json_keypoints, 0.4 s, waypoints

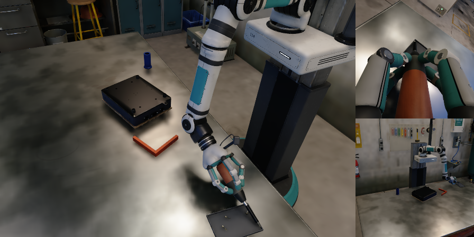R 483 365 64, -14 89 -43, 92 -4 -40, 30, tips 0 -22 146, 21 -7 146, 13 19 146, -14 19 147, -22 -7 146. Base. Camera 874 729 773, -34 -68 -65, -90 43 2
{"arm": {"points": [499.9, 258.1, 114.6, 460.0, 366.4, 73.5, 505.9, 364.2, 53.6], "thumb": [0.0, -22.5, 146.2], "index": [21.4, -6.8, 146.1], "middle": [13.1, 18.9, 145.7], "ring": [-13.7, 19.3, 146.7], "little": [-22.3, -6.6, 146.4]}, "base": [0.0, 0.0, 0.000]}

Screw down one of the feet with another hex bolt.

{"arm": {"points": [506.2, 242.4, 122.5, 476.2, 353.1, 83.1, 501.1, 345.6, 59.0], "thumb": [-3.0, -1.9, 134.7], "index": [-0.8, -0.5, 133.8], "middle": [-5.8, -3.0, 127.8], "ring": [6.2, -11.6, 120.8], "little": [9.6, 6.8, 123.4]}}
